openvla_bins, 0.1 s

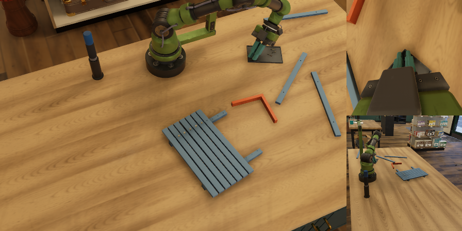R 339 -252 1580, -43 82 38, -72 -56 40, 11. Camera 1171, -1 -57 -82

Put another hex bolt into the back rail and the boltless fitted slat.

128 128 128 128 128 128 17
